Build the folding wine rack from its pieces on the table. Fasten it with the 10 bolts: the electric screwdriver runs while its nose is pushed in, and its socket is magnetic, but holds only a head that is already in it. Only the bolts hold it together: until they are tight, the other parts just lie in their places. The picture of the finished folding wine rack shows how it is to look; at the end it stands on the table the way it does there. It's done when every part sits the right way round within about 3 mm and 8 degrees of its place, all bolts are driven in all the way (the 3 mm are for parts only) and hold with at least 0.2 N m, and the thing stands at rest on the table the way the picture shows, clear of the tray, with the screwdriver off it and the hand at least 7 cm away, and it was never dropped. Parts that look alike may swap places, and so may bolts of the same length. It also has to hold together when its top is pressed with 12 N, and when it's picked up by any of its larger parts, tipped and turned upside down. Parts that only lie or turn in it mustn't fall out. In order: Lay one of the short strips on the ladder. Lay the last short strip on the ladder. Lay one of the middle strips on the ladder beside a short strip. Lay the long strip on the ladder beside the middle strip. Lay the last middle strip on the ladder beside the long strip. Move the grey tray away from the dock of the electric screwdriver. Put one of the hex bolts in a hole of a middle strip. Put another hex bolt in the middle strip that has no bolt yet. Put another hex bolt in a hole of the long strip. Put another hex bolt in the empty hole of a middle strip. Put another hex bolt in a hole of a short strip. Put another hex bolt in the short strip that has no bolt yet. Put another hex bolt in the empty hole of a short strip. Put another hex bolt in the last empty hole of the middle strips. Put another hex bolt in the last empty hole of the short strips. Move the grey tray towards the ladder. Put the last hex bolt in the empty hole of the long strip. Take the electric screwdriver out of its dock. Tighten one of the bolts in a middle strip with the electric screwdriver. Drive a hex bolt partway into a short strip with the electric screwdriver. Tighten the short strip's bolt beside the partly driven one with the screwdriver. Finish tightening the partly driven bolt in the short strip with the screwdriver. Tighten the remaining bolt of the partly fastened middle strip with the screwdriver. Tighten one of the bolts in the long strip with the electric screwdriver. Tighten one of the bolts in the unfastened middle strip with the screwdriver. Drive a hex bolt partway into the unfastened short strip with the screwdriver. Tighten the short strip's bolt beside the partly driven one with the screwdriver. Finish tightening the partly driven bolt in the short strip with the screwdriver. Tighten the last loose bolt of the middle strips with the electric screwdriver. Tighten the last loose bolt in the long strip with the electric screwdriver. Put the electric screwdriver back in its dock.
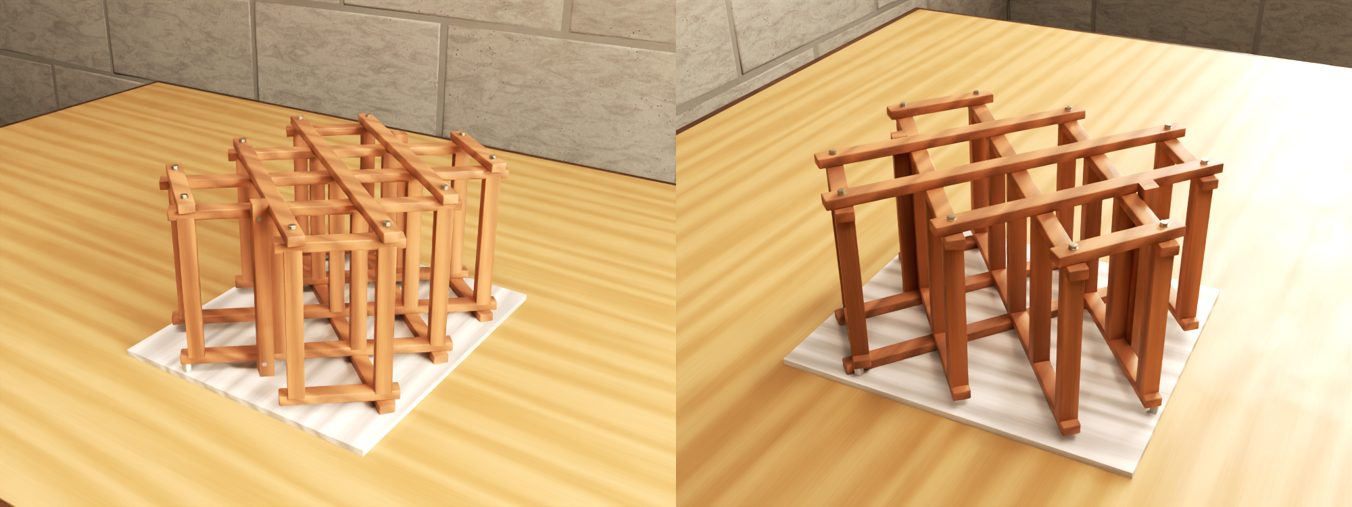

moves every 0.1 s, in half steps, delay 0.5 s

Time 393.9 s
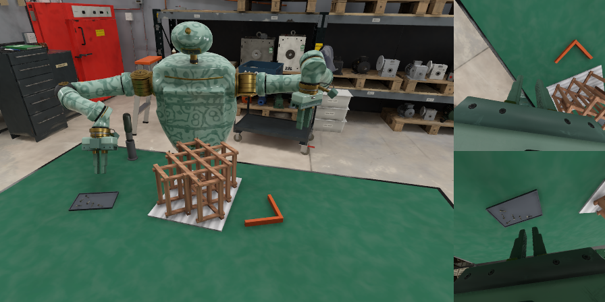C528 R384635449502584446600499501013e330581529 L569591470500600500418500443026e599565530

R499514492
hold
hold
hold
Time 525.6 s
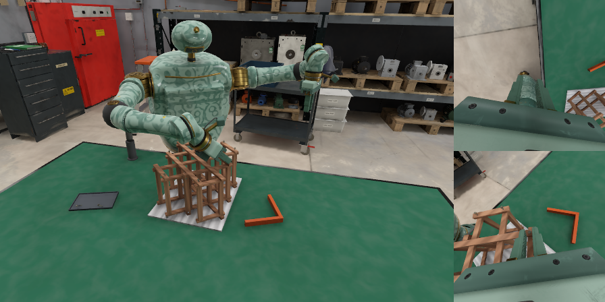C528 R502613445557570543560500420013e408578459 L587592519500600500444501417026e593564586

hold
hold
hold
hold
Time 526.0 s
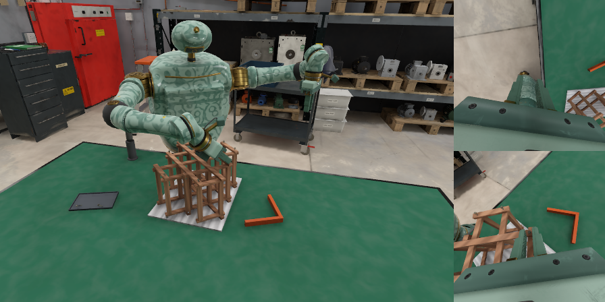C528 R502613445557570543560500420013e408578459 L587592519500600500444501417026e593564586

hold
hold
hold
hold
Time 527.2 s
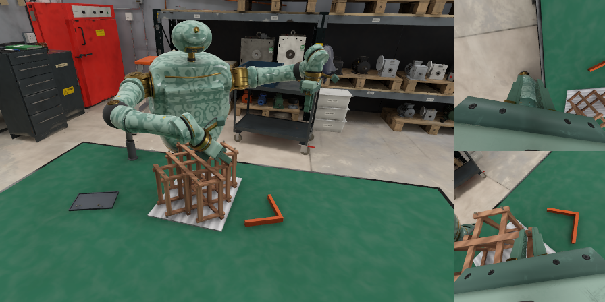C528 R502613445557570543560500420013e408578459 L587592519500600500444501417026e593564586

hold
hold
hold
hold
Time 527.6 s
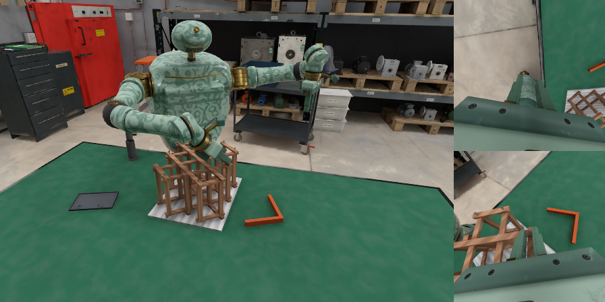C528 R502613445557570543560500420013e408578459 L587592519500600500444501417026e593564586

hold
hold
hold
hold
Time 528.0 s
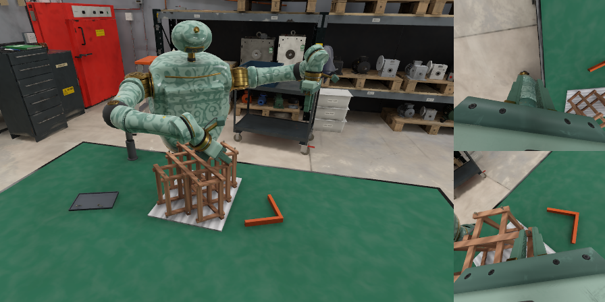C528 R502613445557570543560500420013e408578459 L587592519500600500444501417026e593564586

hold
hold
hold
R498496501
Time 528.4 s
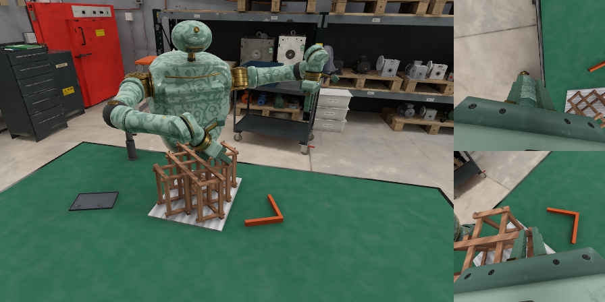C528 R502613445557570543560500420013e408578459 L587592519500600500444501417026e593564586

R494488496
R489476491
R474456486497498499500
R458442482495494497500
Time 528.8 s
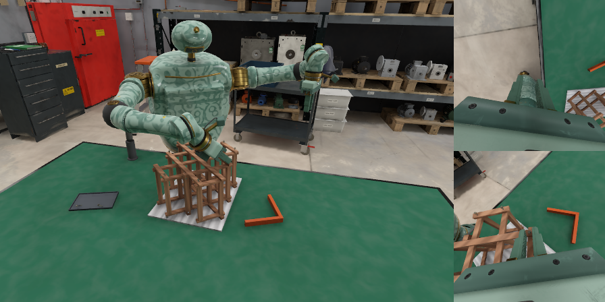C528 R502613445557570543560500420013e408578459 L587592519500600500444501417026e593564586

R440444480489488493500
R430458479484482489500
R423470484481476487500
R423476490478474486500
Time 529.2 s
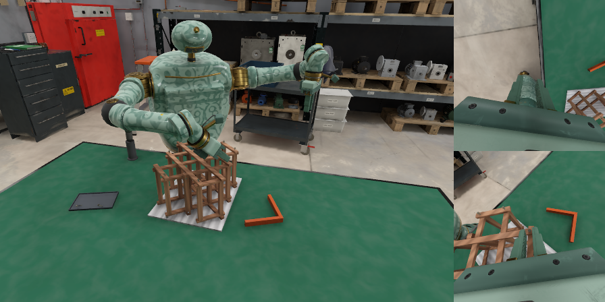C528 R500609444557570543560500420013e408577459 L587592519500600500444501417026e593564586

R426484493478474486500
R429490490478474486500
R433492489477474487500
R432494487477474487500
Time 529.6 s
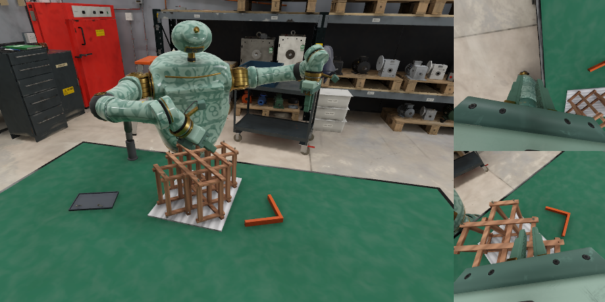C528 R487599439557571542568489427013e399571459 L587592519500600500444500417026e593564586

R431496490479474488500
R431498490479474488500
R432500493477474487500
R433502495477474487500
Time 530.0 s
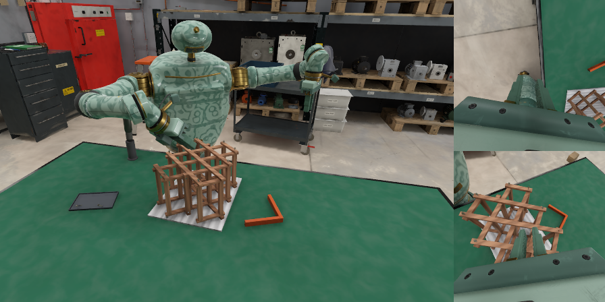C528 R471596437557572541578470445013e387569461 L587592519500600500444500417026e593564586

R433500495479474488500
R437500494479474488500
R441500495477474489500
R441500495477472487500
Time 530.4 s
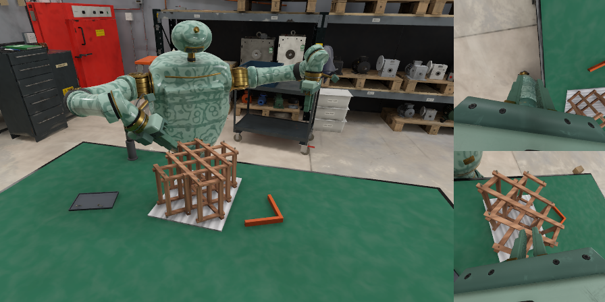C528 R455595434556573539583453470013e374569464 L587592519500600500444500417026e593564586

R440500497477472487500
R437502496477472489500
R437502496479474488500
R439502493479474488500
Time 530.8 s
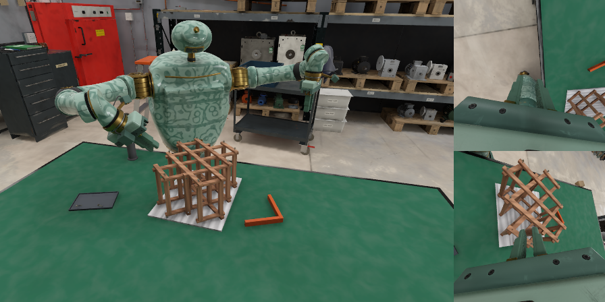C528 R441596432556574537581442494013e366569468 L587592519500600500444500417026e593564586

R439504493477474489500
R441504493477472489500
R441504495477472489500
R439508495477472489500
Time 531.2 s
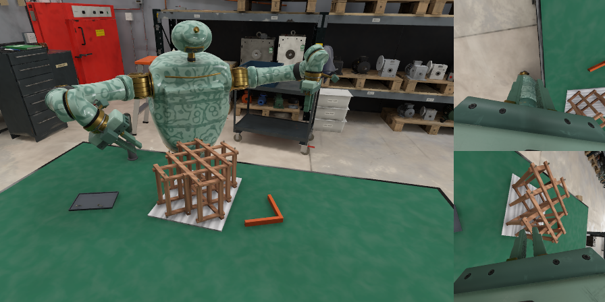C528 R428596431556575536574436521013e360569472 L587592519500600500444500417026e593564586

R438510498477472489500
R439510495477472489500
R441510493477472489500
R442512492478474491500
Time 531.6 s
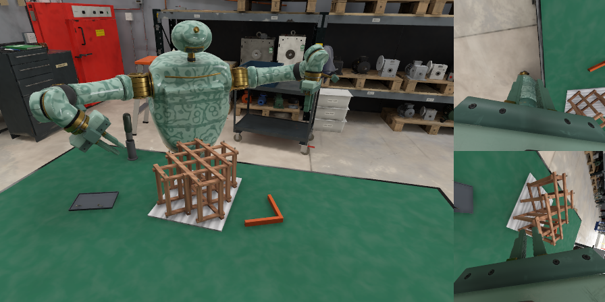C528 R417597430555576534563435542013e356568475 L587592519500600500444501417026e593564586

R444514496478474491500
R442516498477472489500
R442518498477472489500
R442522498478472491500
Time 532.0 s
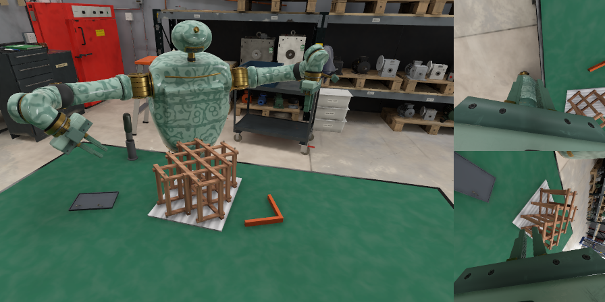C528 R404599429555577533546439565013e351568478 L587592519500600500444501417026e593564586

R443522500478472491500
R446522501478472491500
R445522500478472491500
R447526499478472491500
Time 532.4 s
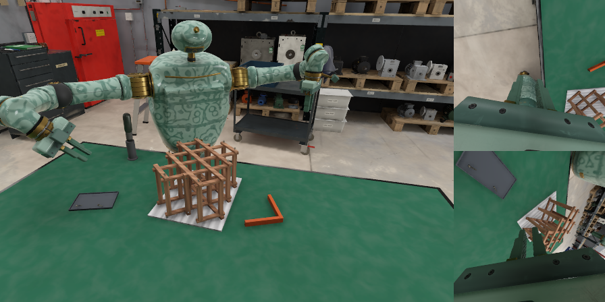C528 R391603427555577531527449581013e349569481 L587592519500600500444501417026e593564586

R447530499478470491500
R447534499478472491500
R451536500478472491500
R456542502478472491500
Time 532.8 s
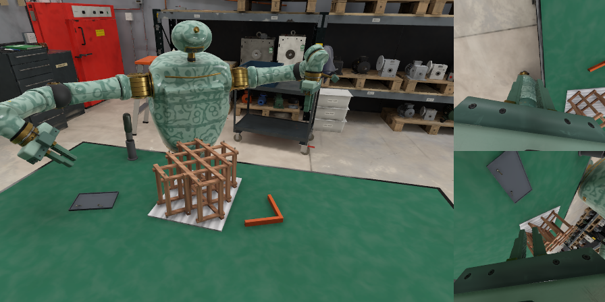C528 R379607427555578529506462592013e347569483 L587592519500600500444501417026e593564586

R461554505478472493500
R468566506478474493500
R479580513481478494500
R491590518485482494500
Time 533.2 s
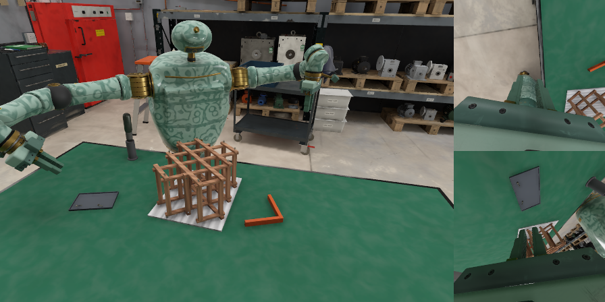C528 R367615427555579528481480596013e347571483 L587592519500600500444501417026e593564586

R504586518491488497500
R513576514496494499500
R516560511e501512502
R515544508
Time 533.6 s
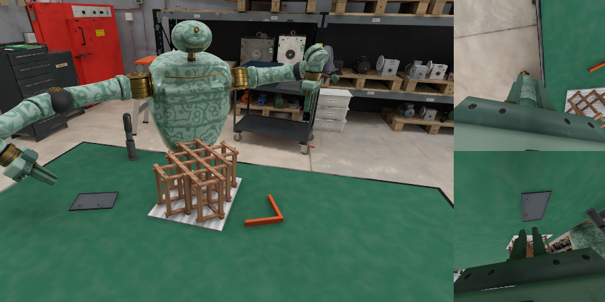C528 R361627428555579526463495593013e347574483 L587592519500600500444500417026e593564586

R510528505
R506518504
hold
R501500502
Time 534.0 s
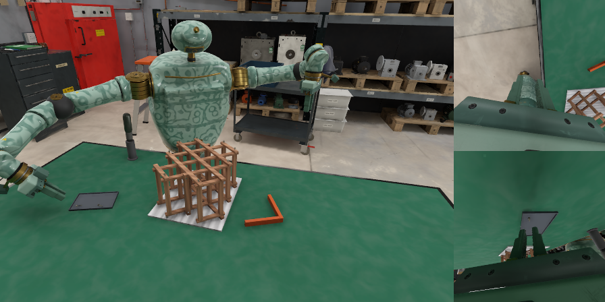C528 R362646431554580526456500590013e346581484 L587592519500600500444501417026e593564586

hold
hold
hold
hold
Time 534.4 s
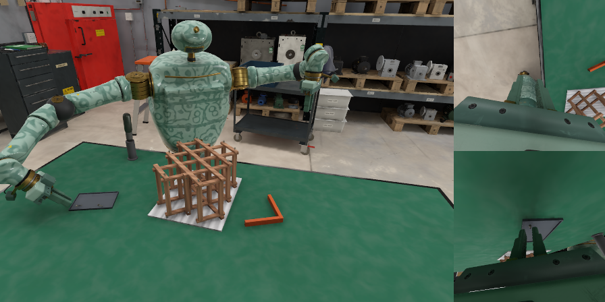C528 R364651432554580526456500590013e346582484 L587592519500600500444501417026e593564586

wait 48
R500492500
R500484500
R502482499494496502500
R504484501488490508500
R504488501484486514500
R504492499480482515500
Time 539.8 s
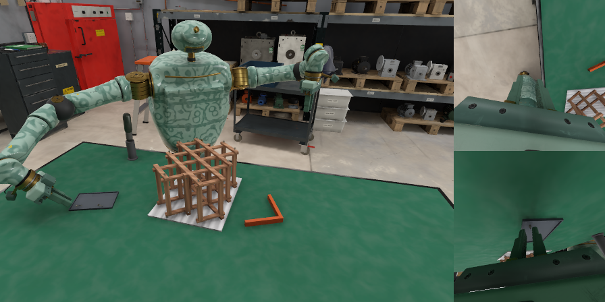C528 R364650432554580526456500590013e346582484 L587592519500600500444501417026e593564586

R501498497479480518500
R503498497479480520505
R504498499479480520500
R504498499479478520503
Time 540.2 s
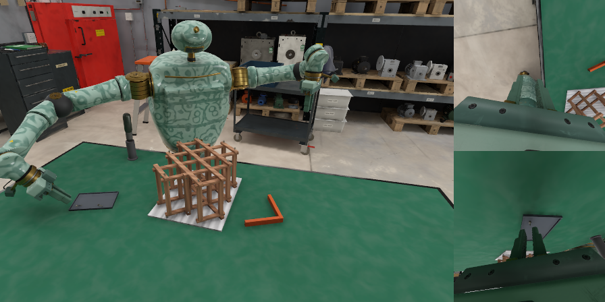C528 R365647432548585523451504587013e343579488 L587592519500600500444501417026e593564586

R504500499482478521500
R504502499484478520500
R502500499484478520500
R503500501486478520500
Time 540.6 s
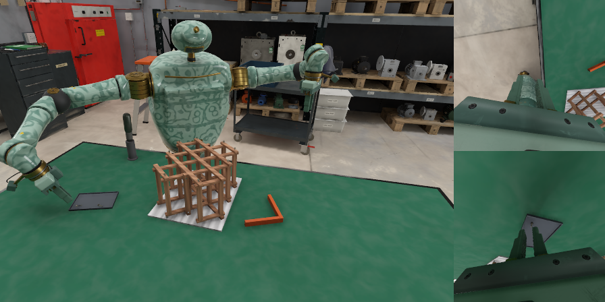C528 R365647431533593515437509577018e339577492 L587592519500600500444501417026e593564586

R502500499488480521500
R504502499490482520500
R504510499492486513500
R503518501496490508500
